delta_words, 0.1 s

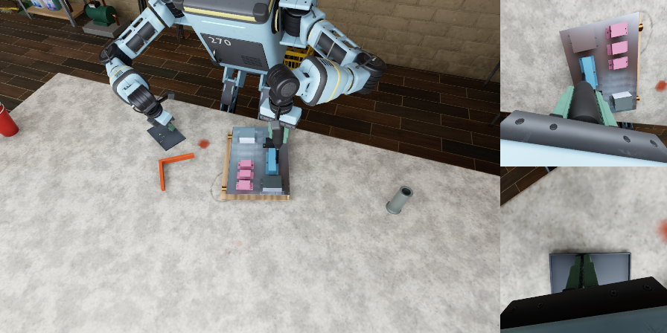R -354 839 824, 19 95 25, 80 0 -60, 4. L 70 679 615, 0 100 -1, -89 0 45, 37. Base. Camera 857, -3 81 59, 100 3 0

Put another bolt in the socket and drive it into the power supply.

R down 2 near 1 tipnear 8 tipleft 6 open 3 L down 3 tipaway 0 close 10 B500500500
